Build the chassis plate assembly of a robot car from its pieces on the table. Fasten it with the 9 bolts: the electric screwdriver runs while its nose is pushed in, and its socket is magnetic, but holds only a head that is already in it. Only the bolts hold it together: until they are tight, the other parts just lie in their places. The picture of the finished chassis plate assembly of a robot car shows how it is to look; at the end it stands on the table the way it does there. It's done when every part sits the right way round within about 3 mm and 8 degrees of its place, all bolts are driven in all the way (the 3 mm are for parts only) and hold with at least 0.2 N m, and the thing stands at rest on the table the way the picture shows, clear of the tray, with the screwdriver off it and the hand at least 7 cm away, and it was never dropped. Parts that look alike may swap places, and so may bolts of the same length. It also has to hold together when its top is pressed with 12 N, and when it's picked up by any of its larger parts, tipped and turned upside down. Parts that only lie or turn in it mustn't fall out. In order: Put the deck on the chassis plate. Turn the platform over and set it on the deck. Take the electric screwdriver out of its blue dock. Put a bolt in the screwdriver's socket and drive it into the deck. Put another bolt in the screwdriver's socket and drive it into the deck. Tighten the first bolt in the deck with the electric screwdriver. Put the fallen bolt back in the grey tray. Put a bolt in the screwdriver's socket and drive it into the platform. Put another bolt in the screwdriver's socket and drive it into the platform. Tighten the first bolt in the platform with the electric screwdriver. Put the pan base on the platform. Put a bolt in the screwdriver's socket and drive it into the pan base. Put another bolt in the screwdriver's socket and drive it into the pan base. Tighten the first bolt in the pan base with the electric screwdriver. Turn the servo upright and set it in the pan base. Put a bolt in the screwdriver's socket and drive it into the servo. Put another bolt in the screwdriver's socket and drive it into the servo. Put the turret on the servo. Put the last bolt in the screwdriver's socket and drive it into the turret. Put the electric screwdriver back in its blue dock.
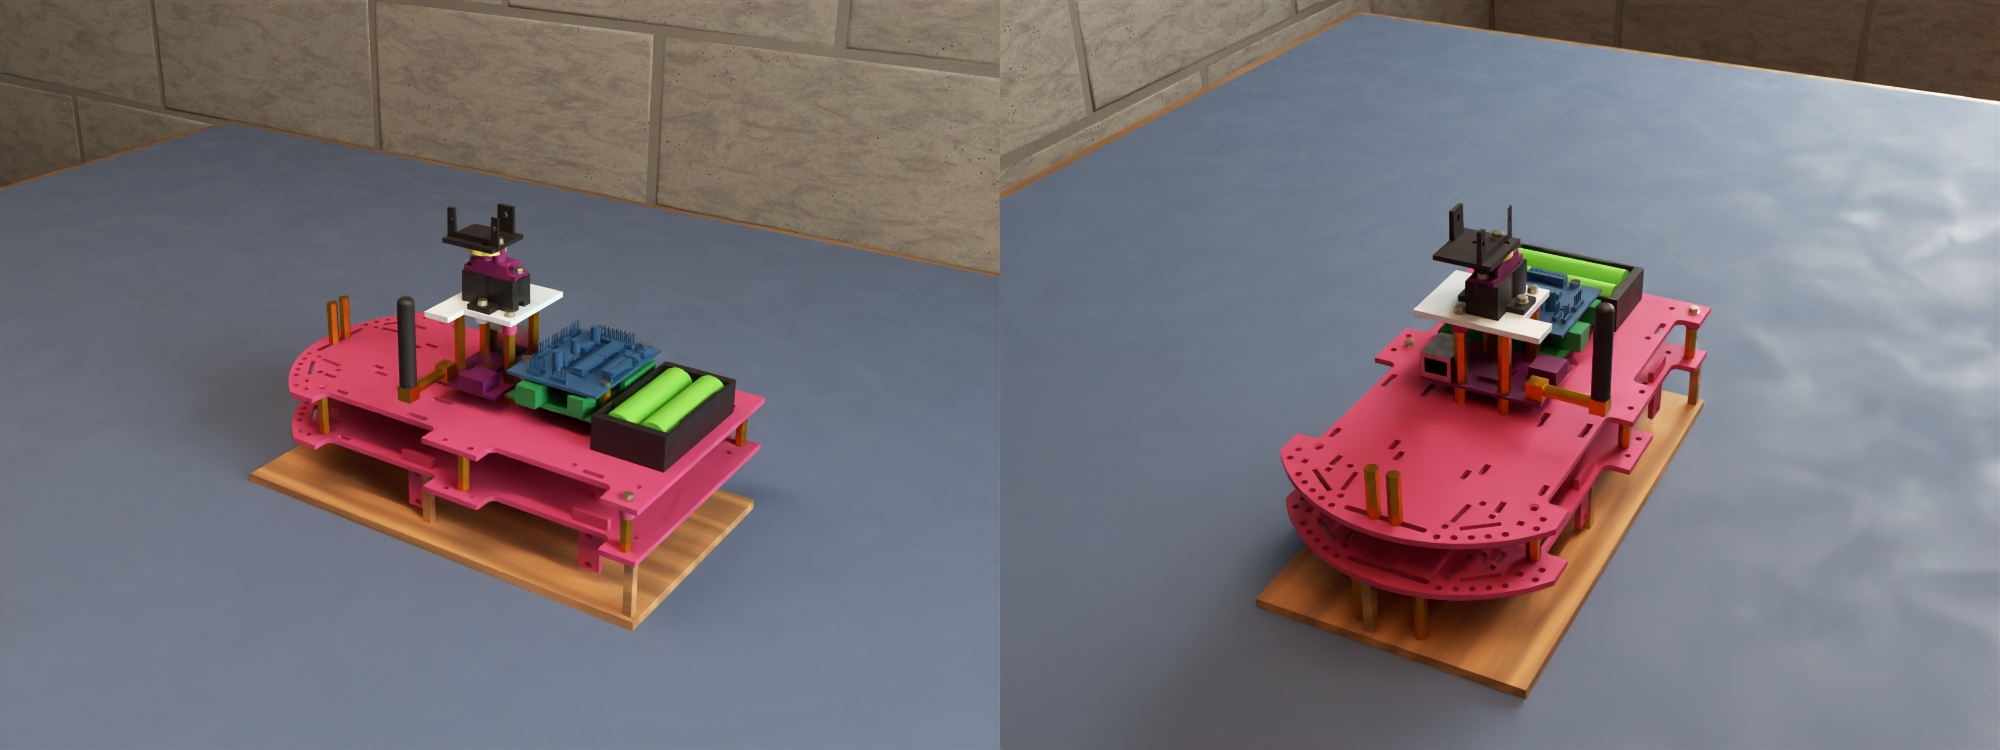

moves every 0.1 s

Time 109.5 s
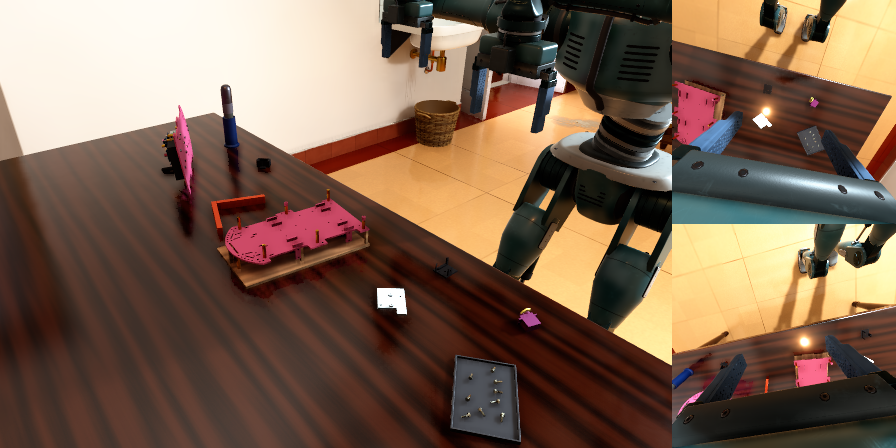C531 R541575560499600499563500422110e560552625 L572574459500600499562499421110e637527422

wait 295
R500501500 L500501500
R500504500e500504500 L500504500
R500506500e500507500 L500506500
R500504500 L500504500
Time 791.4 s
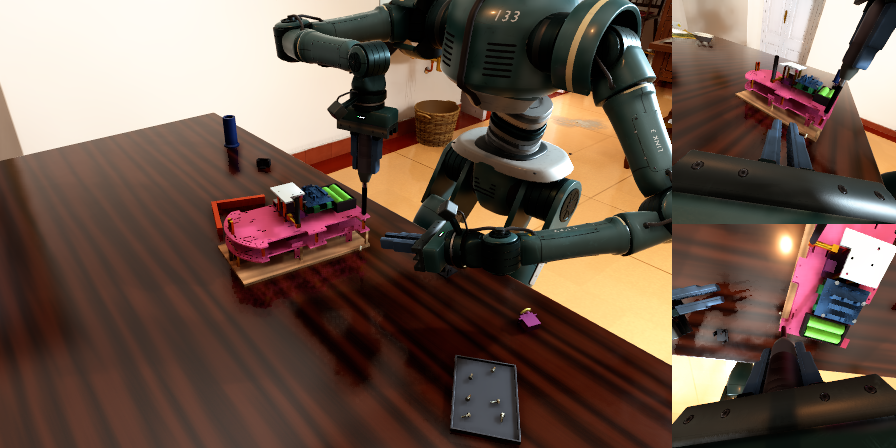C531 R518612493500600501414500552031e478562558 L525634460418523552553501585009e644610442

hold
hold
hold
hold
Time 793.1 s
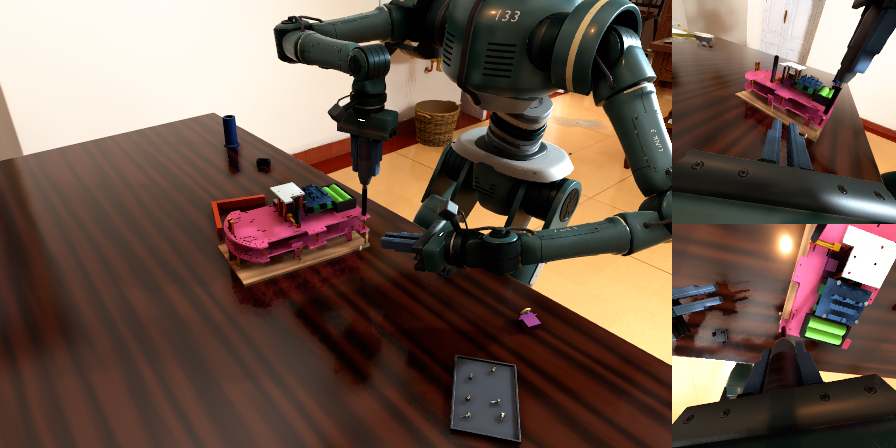C531 R518614493500600501414500552031e478563558 L525634460418523552553501585009e644610442

hold
R500505500
hold
hold
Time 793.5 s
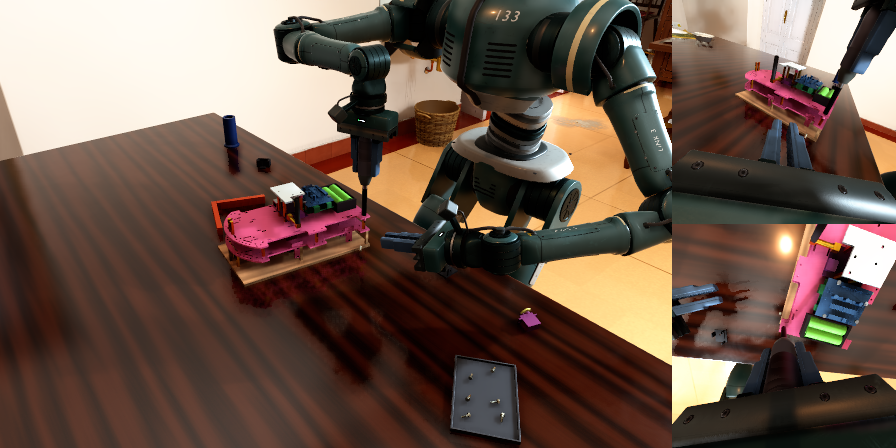C531 R518614493500600501414500552031e479563558 L525634460418523552553501585009e644610442

R500505500
hold
R500505500
hold
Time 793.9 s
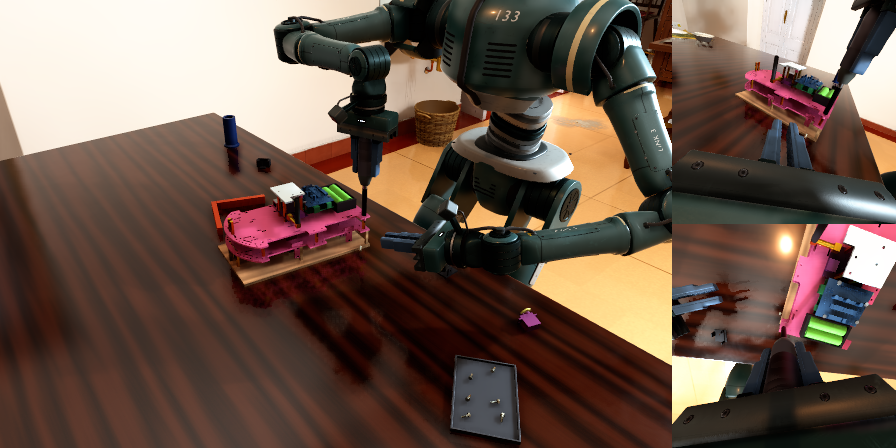C531 R518614493500600501414500551031e479563558 L525634460418523552553501585009e644610442

R500505500
hold
hold
hold
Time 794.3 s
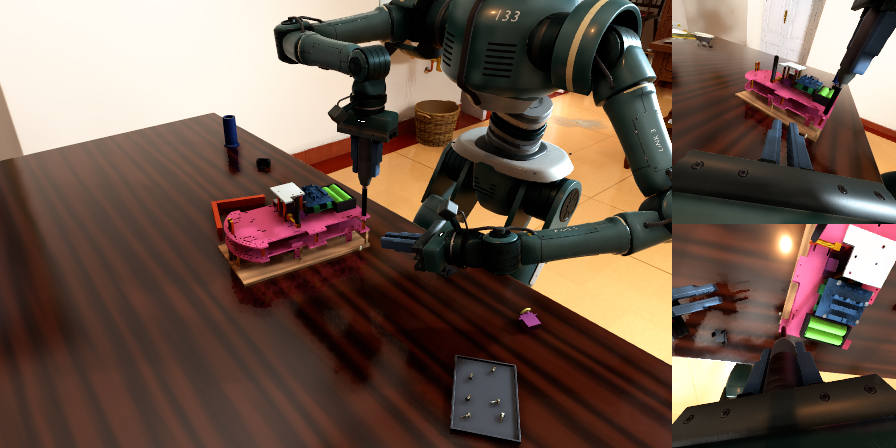C531 R518614493500600501414500552031e479563558 L525634460418523552553501585009e644610442

R500506500
hold
R500505500
hold
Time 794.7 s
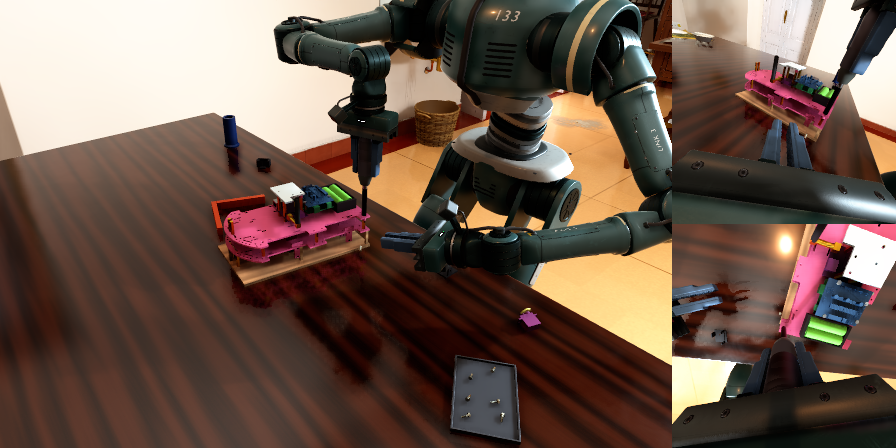C531 R518614493500600501414500552031e479563558 L525634460418523552553501585009e644610442

hold
hold
hold
hold
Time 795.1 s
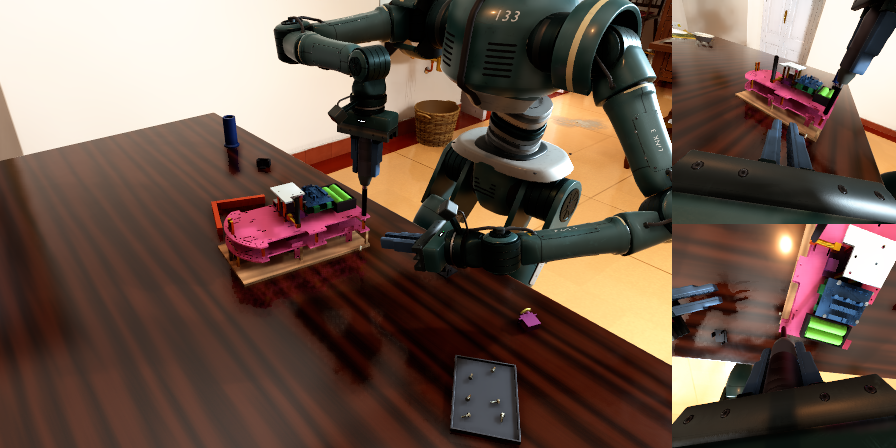C531 R518614493500600501414500552031e479563558 L525634460418523552553501585009e644610442

Re502518501
hold
hold
hold
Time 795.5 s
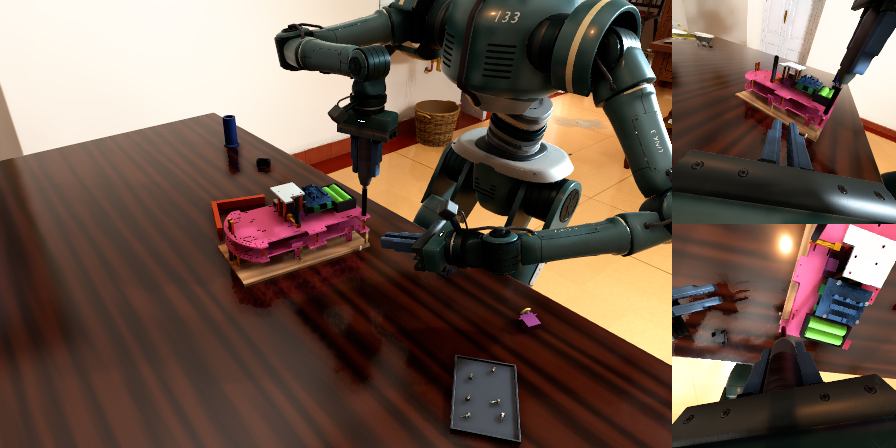C531 R518614493500600501414500552031e479567558 L525634460418523552553501585009e644610441

hold
hold
hold
hold
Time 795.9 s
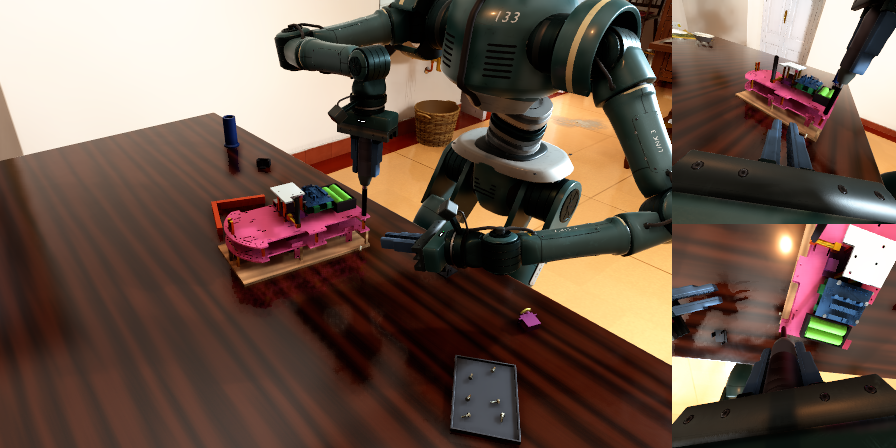C531 R518614493500600501414500552031e479567558 L525634460418523552553501585009e644610442

hold
hold
hold
hold
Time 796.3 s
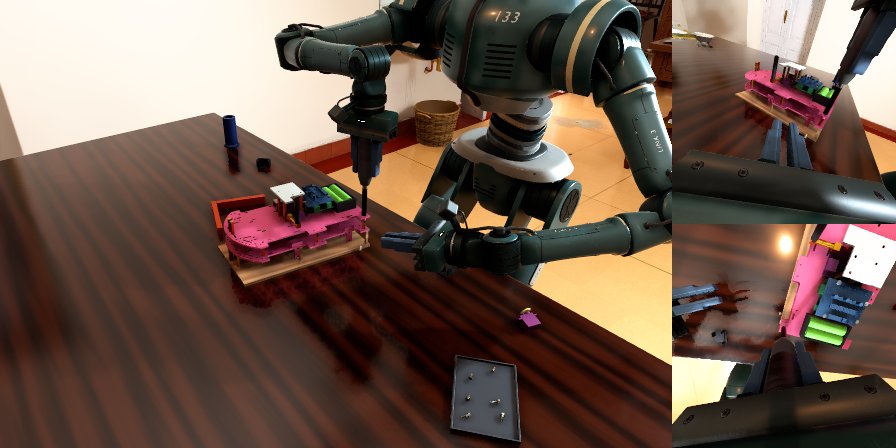C531 R518614493500600501414500552031e479567558 L525634460418523552553501585009e644610442

hold
hold
hold
hold
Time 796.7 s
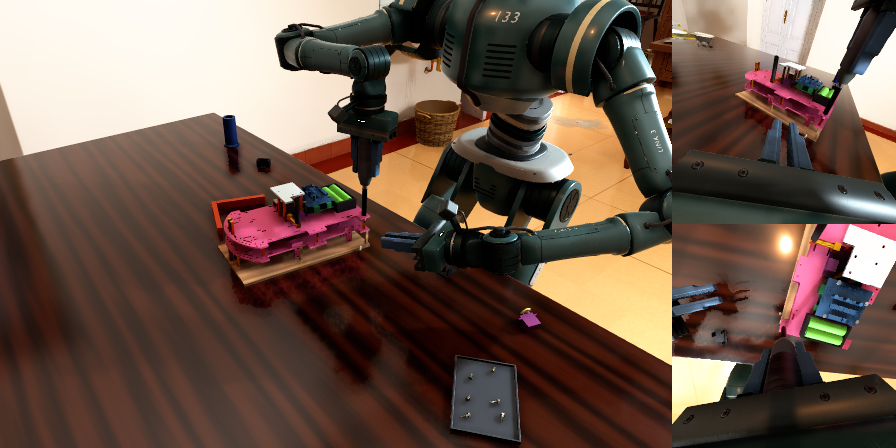C531 R518614493500600501414500552031e479567558 L525634460418523552553501585009e644610442

hold
hold
hold
hold
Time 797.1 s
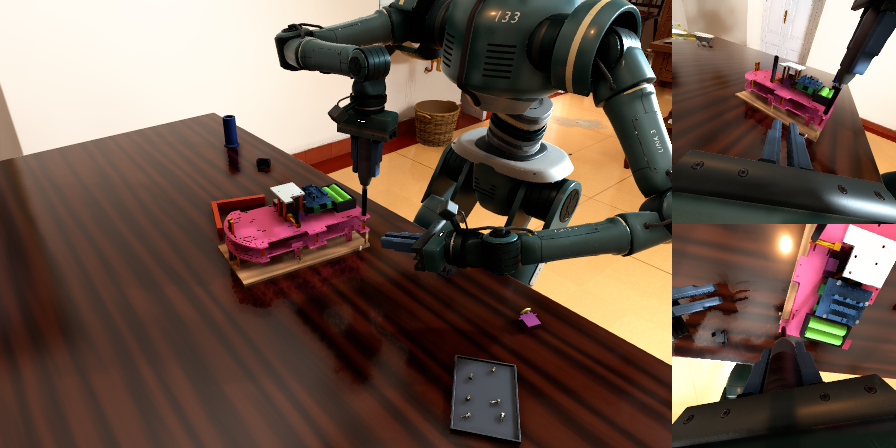C531 R518614493500600501414500552031e479567558 L525634460418523552553501585009e644610442

hold
hold
hold
hold
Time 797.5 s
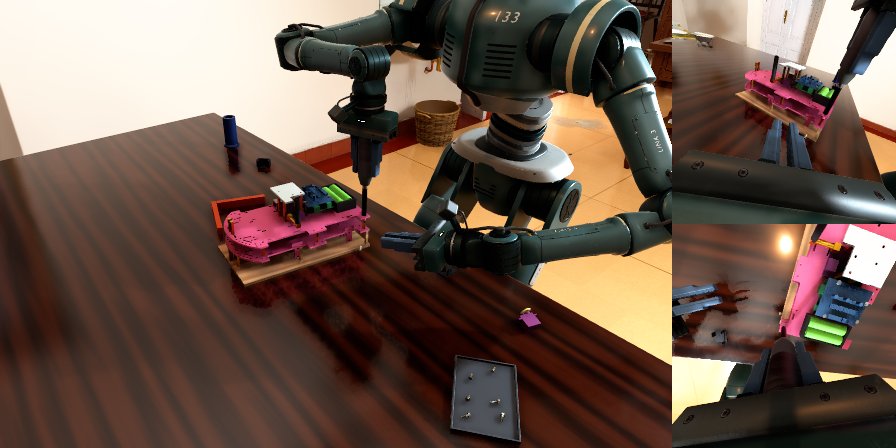C531 R518614493500600501414500552031e479567558 L525634460418523552553501585009e644610442

hold
hold
hold
hold
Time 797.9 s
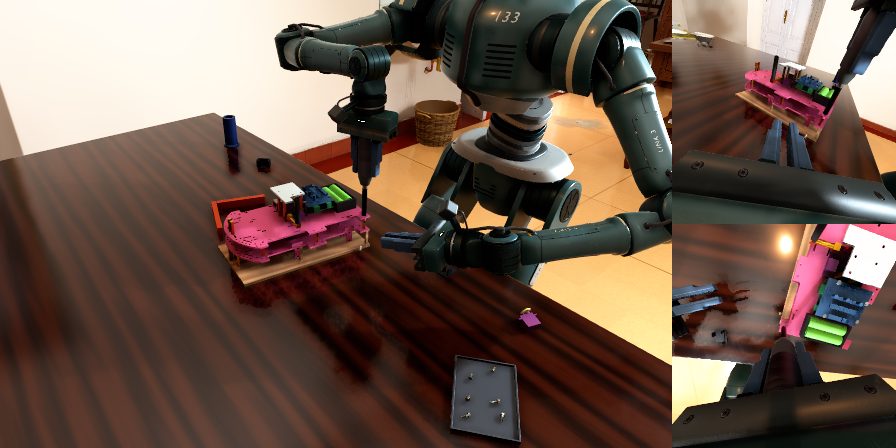C531 R518614493500600501414500552031e479567558 L525634460418523552553501585009e644610442

hold
hold
hold
hold
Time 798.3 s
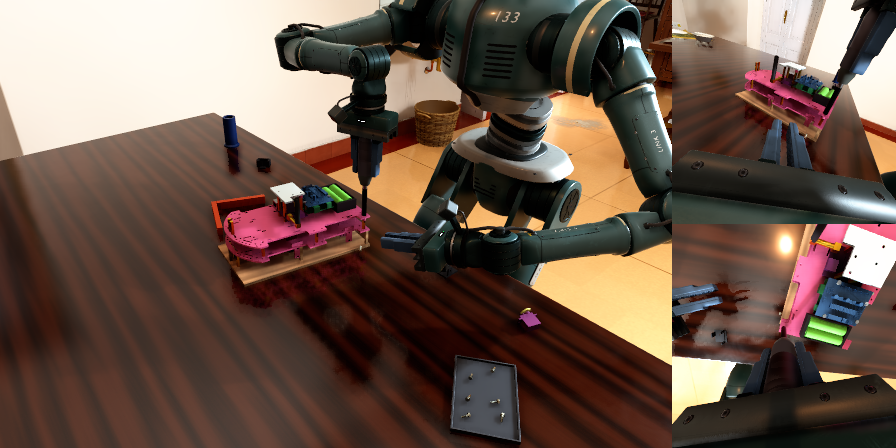C531 R518614493500600501414500552031e479567558 L525634460418523552553501585009e644610442

hold
hold
hold
hold
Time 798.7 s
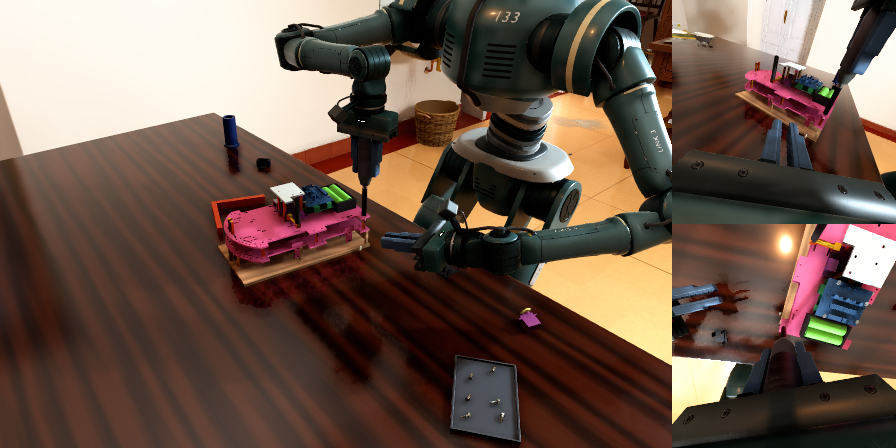C531 R518614493500600501414500552031e479567558 L525634460418523552553501585009e644610442

hold
hold
hold
hold
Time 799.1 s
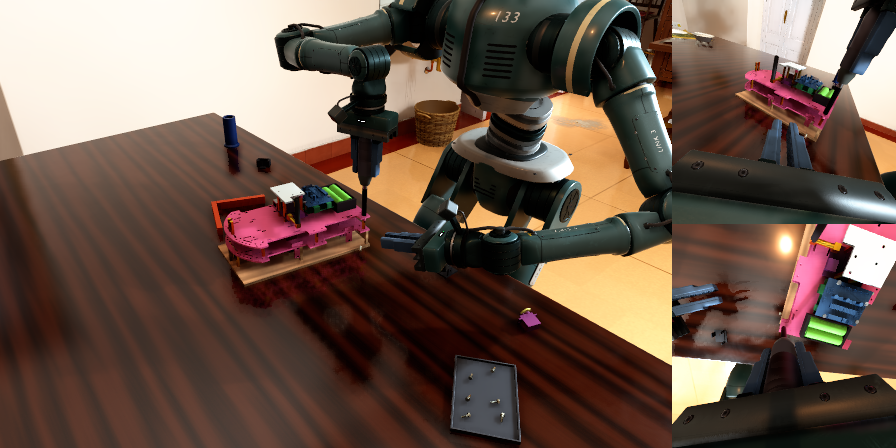C531 R518614493500600501414500552031e479567558 L525634460418523552553501585009e644610442

hold
hold
hold
hold
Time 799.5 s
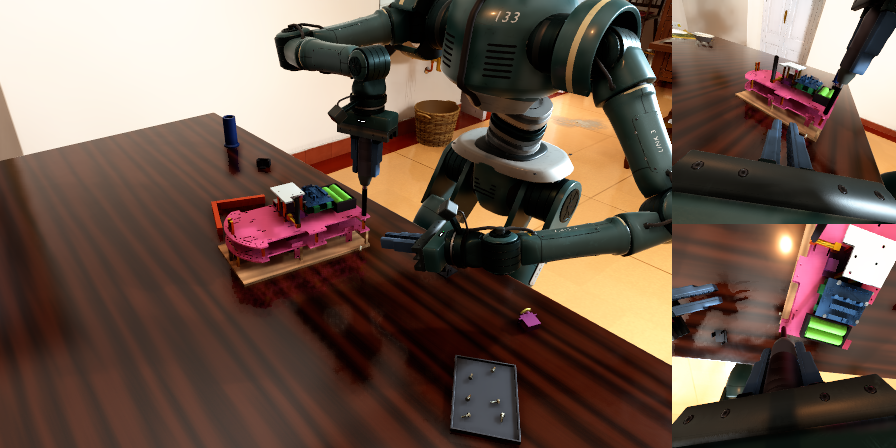C531 R518614493500600501414500552031e479567558 L525634460418523552553501585009e644610442

hold
hold
hold
hold
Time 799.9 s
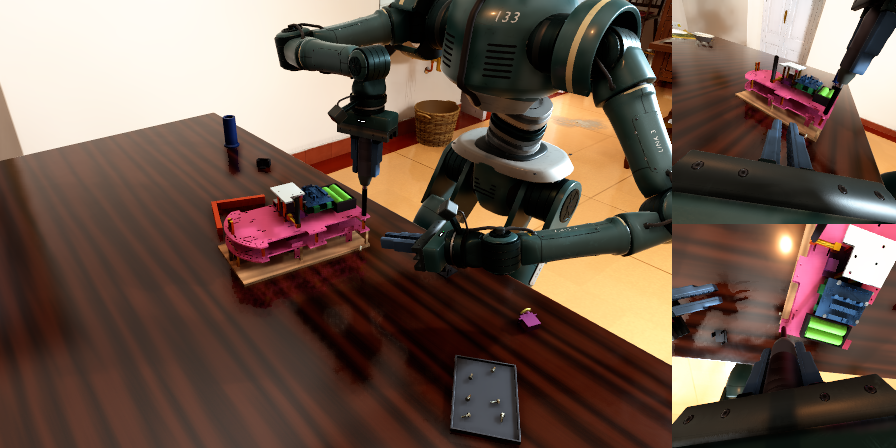C531 R518614493500600501414500552031e479567558 L525634460418523552553501585009e644610442

hold
hold
hold
hold
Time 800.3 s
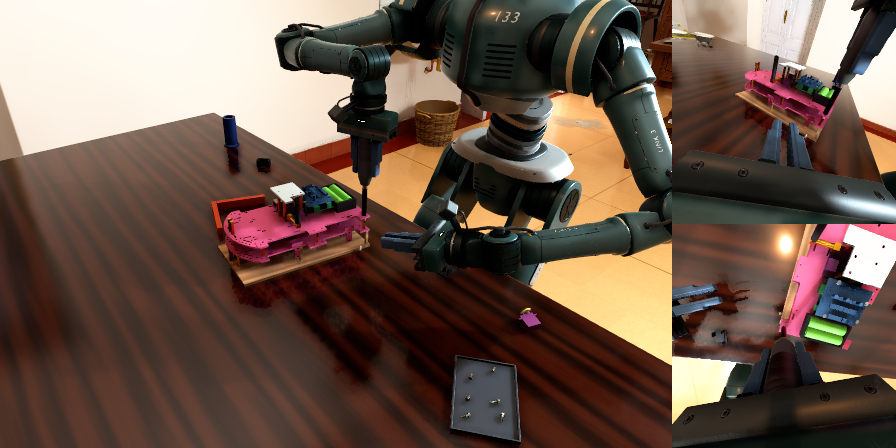C531 R518614493500600501414500552031e479567558 L525634460418523552553501585009e644610442

hold
hold
hold
hold
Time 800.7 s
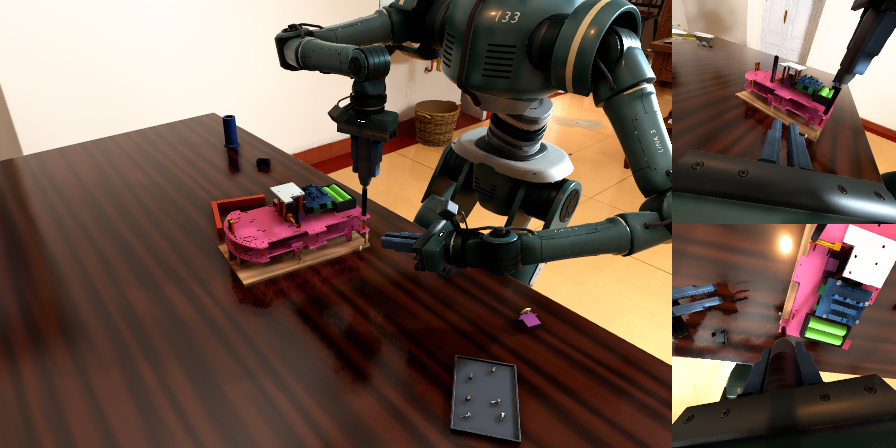C531 R518614493500600501414500552031e479567558 L525634460418523552553501585009e644610442

hold
hold
hold
hold
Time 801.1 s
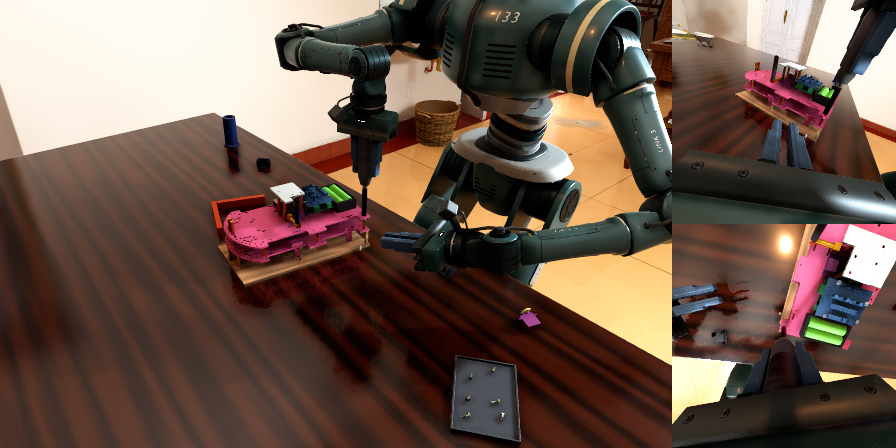C531 R518614493500600501414500552031e479567558 L525634460418523552553501585009e644610442

hold
hold
hold
hold
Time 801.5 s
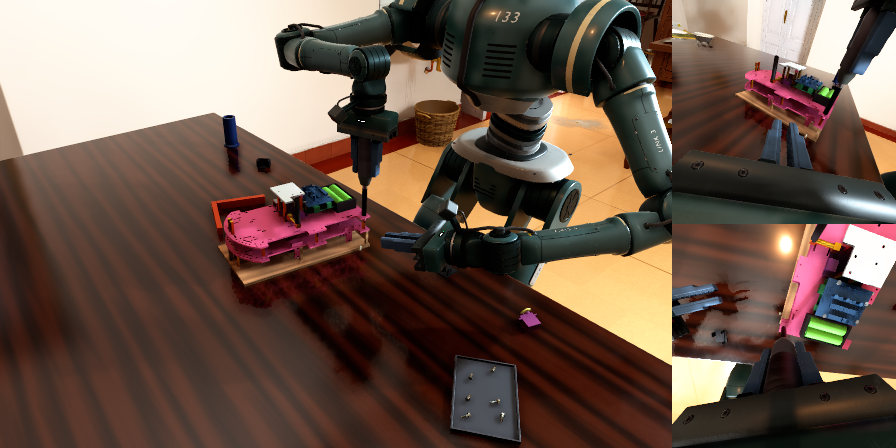C531 R518614493500600501414500552031e479567558 L525634460418523552553501585009e644610442

hold
hold
hold
hold
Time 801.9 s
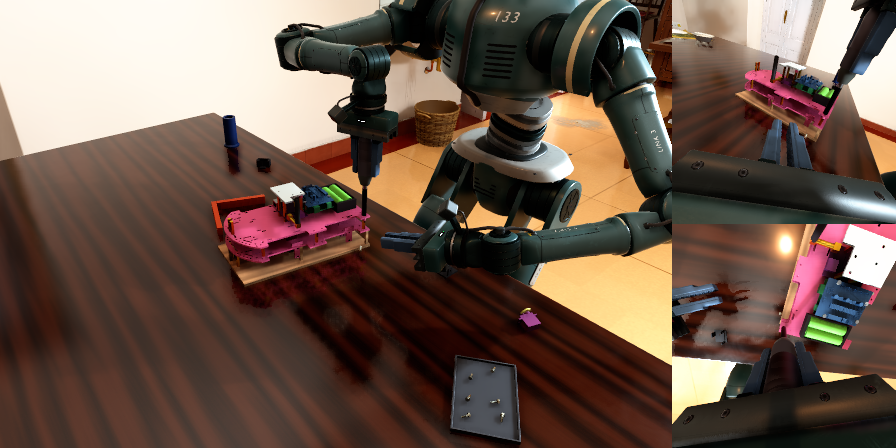C531 R518614493500600501414500552031e479567558 L525634460418523552553501585009e644610442

hold
hold
hold
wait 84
R500500500 L498504505498501498500
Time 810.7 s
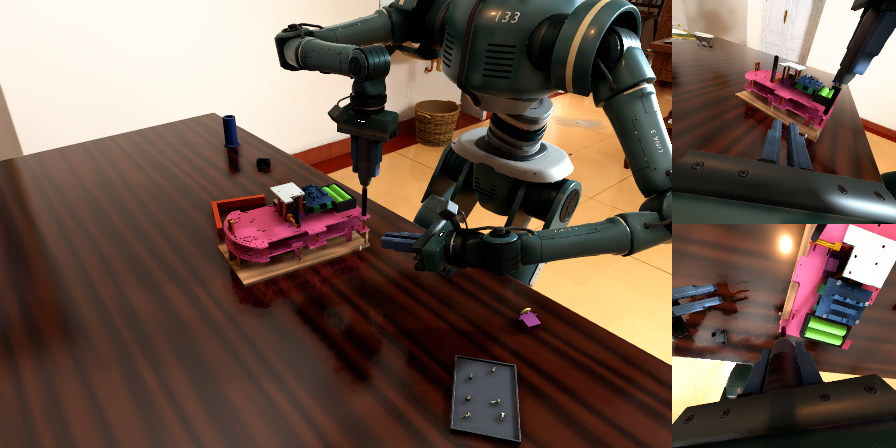C531 R518614493500600501414500552031e479567558 L525634460418523552554501584009e644610442

R500494500 L496509512496503496500
R499485501 L494515520494506492500
R499475503 L492520528492509489500
R494467512 L492522532490510488500
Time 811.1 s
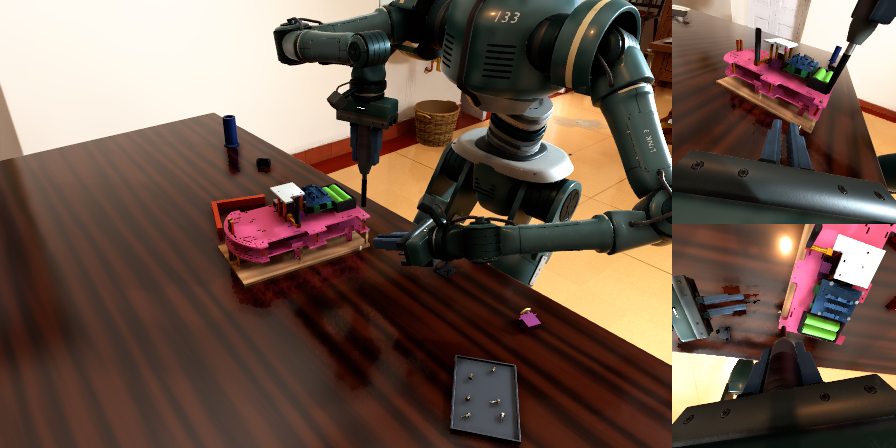C531 R518606494500600501414500552031e479564558 L522641470427538557562502578009e638608438

R487465523e491473524 L493524532490510488500
R484468527e491471530 L494521528491509489500
R486473525 L495517524493508491500
R490481519 L497512517495506493500
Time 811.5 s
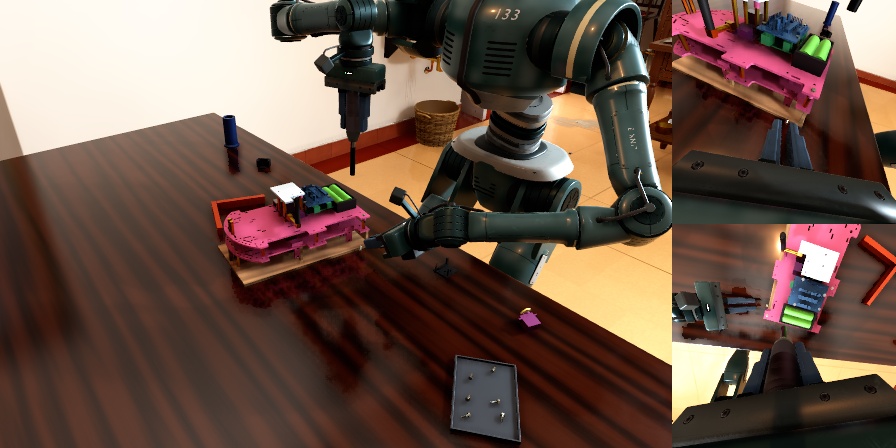C531 R511594505500600500414500552031e475554569 L520649482442555560572501570009e626607436

R493488512 L498510511497503495500
R496493506 L499504505498502498500
L500501502
L500500500
hold
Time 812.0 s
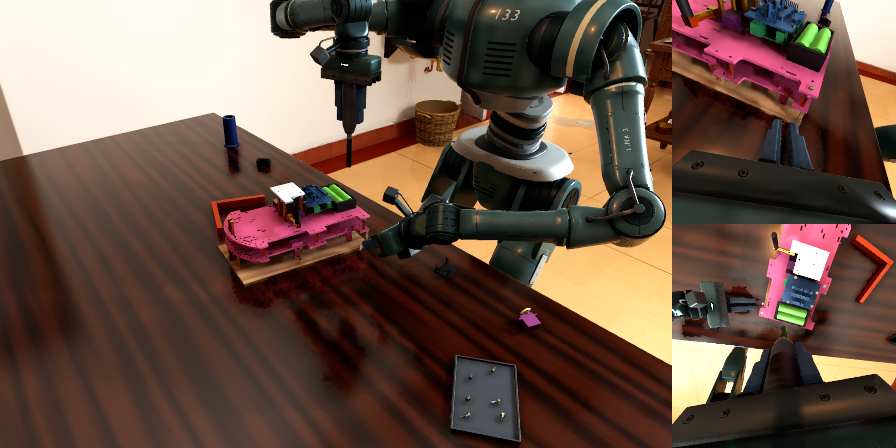C531 R510592507500600501414500552031e475553572 L519651484445558560574500568009e622607436

hold
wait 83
L499501501
L496504504
L494507507
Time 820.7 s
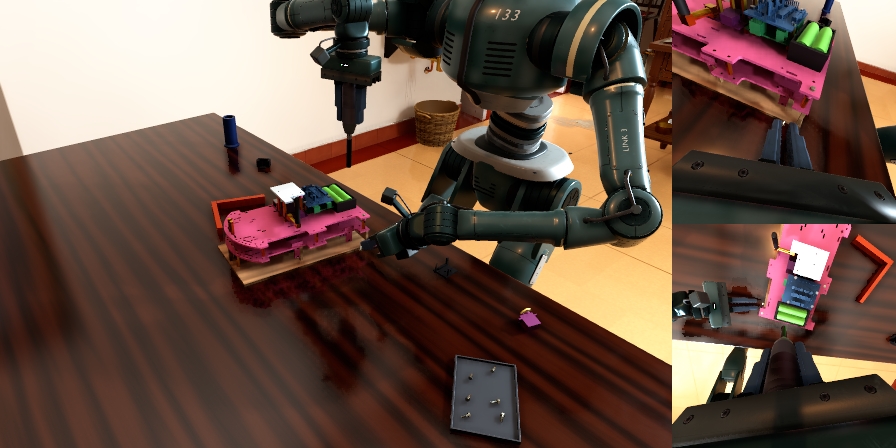C531 R510592507500600501414500552031e475553572 L518652485445558560574500568009e622608436

L494507508
L495505507
L497503503
hold
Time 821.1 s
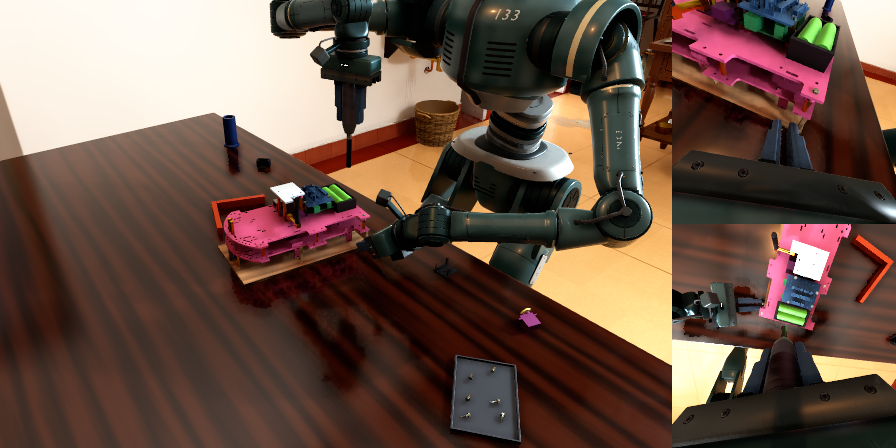C531 R510592507500600501414500552031e475553572 L516654487445558560574500568009e619610438

hold
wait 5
L500500501
L499501502
L498502503
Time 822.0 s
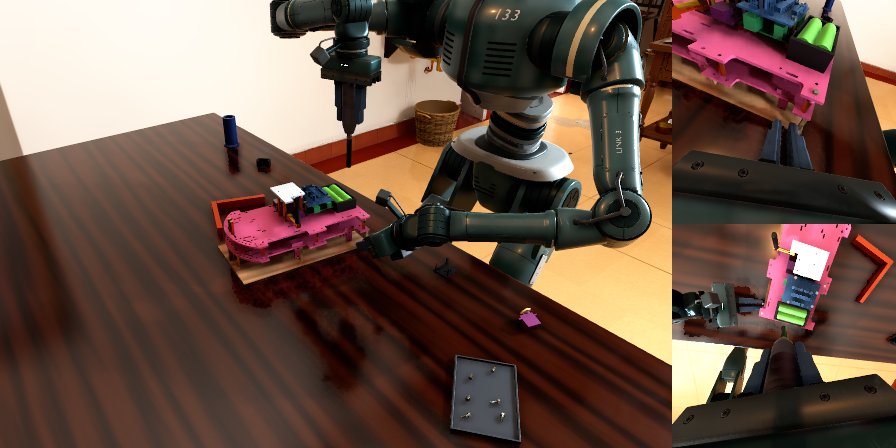C531 R510592507500600501414500552031e475553572 L516654487445558560574500568009e619610438

L498502502
L498502502
L498502502
hold
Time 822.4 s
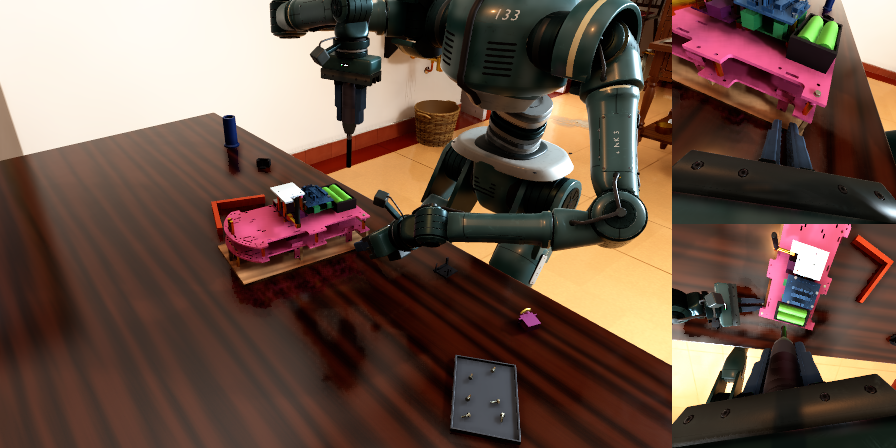C531 R510592507500600501414500552031e475553572 L515655488445558560574500568009e618610439

hold
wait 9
L500500500500500500491
hold
hold
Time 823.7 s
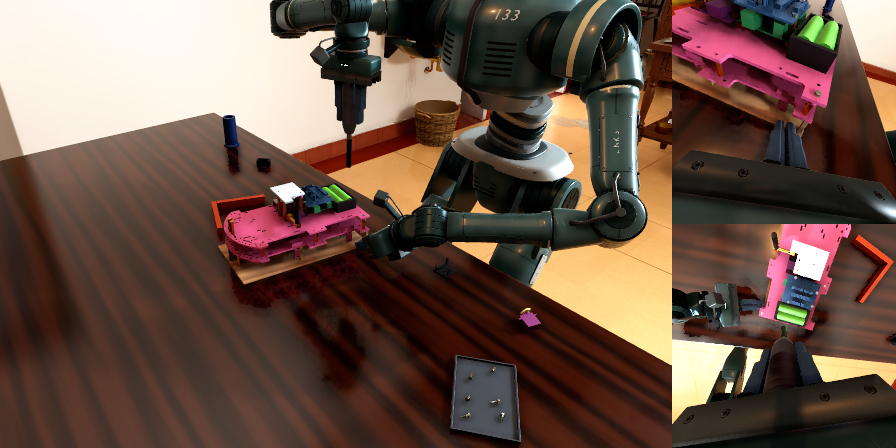C531 R510592507500600501414500552031e475553572 L515655488445558560574500568002e618610439

hold
hold
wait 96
L501498499
L505493495
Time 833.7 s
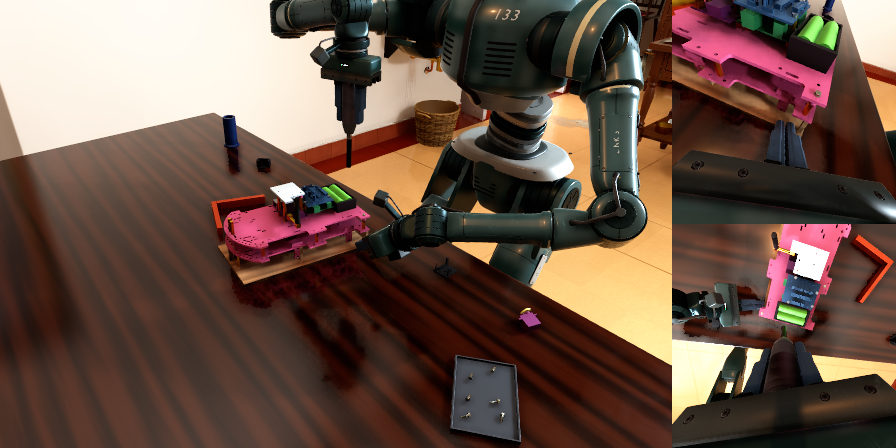C531 R510592507500600501414500552031e475553572 L515655488445558560574500568002e618610439

L509487490500500499500
L511485485499499498500
L513485479498499495500
L516486469496498490500
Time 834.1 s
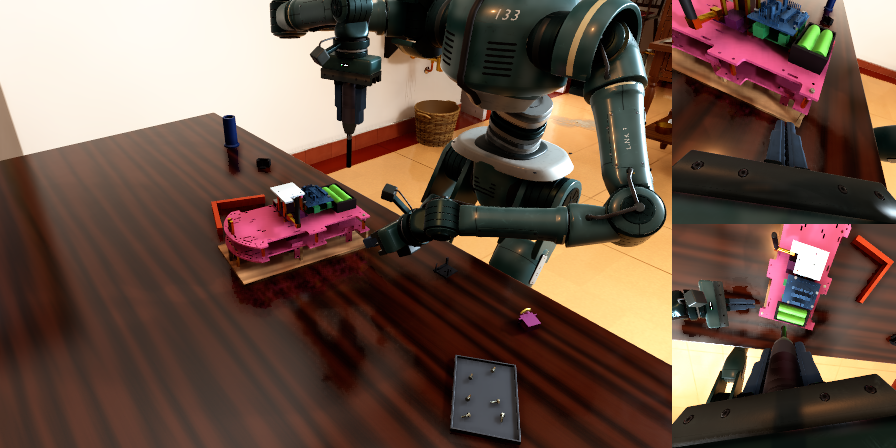C531 R510592507500600501414500552031e475553572 L520649482446561558573499569002e622606434

L520487460495496486500
L522487454493495484500
L523488451492495484500
L524491450492495483500
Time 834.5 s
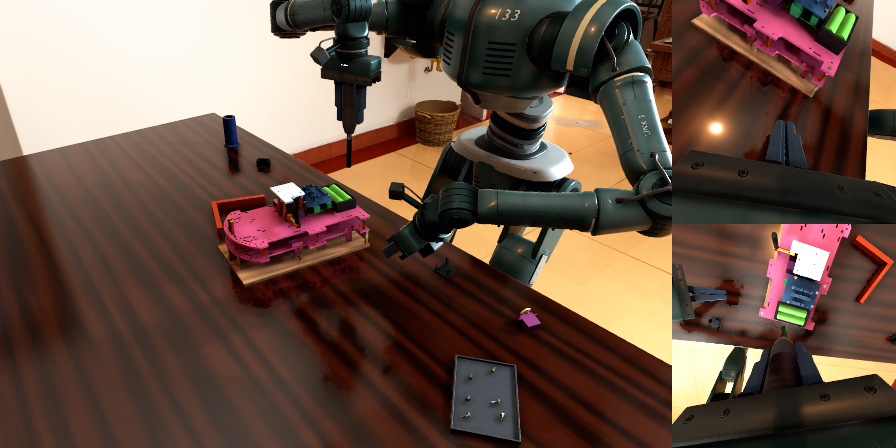C531 R510592507500600501414500552031e475553572 L529643463458577548567490574002e626595426

L525495449492494483500
L526498448491493483500
L526501447490493484500
L526502447490493484500
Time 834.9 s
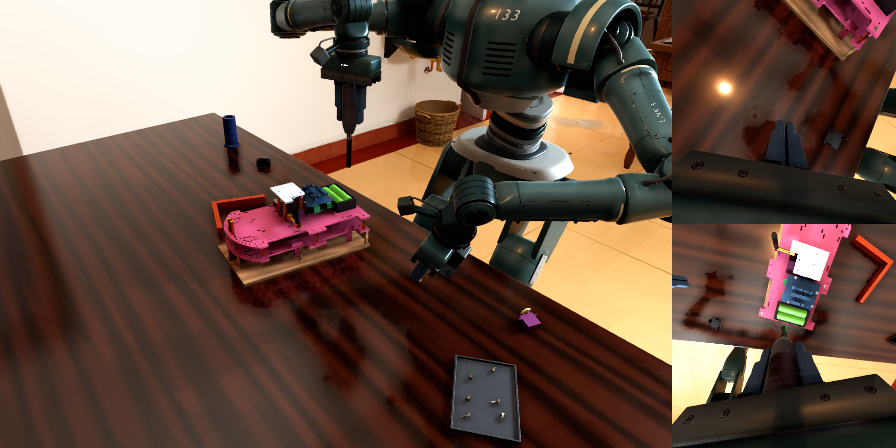C531 R510592507500600501414500552031e475553572 L540642440475591533556485582002e629586422

L526502447489493484500
L525504448489493485500
L525506449489492486500
L525508449488492486500
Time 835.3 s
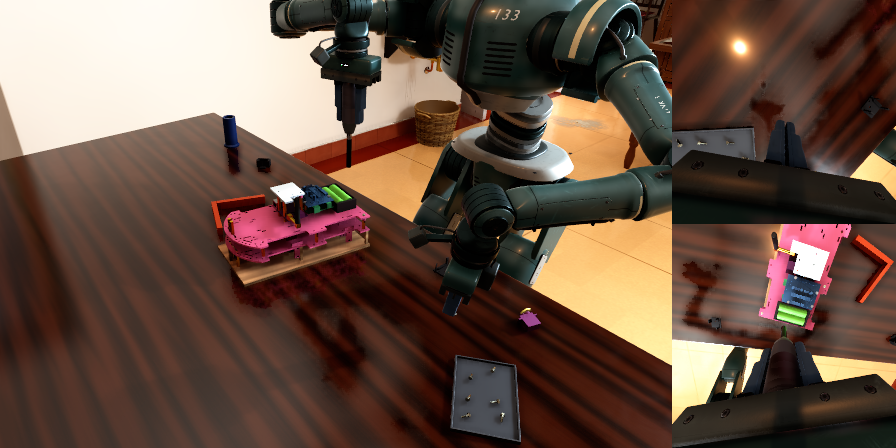C531 R510592507500600501414500552031e475553572 L551643418493598517543487589002e629581420

L525509449488493486500
L523509453488493488500
L520510460489494490500
L514514471492496493500
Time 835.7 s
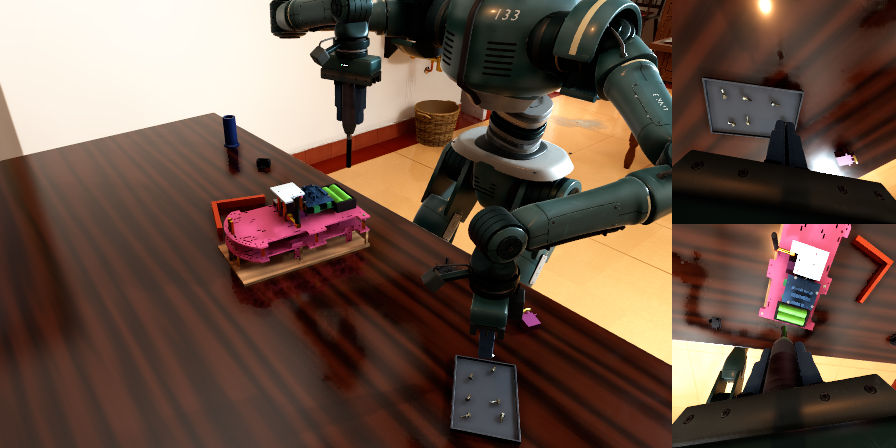C531 R510592507500600501414500552031e475553572 L561647398510599501532496595002e627580419

L508516482495497495500
L504516491
L501513498
L500507500
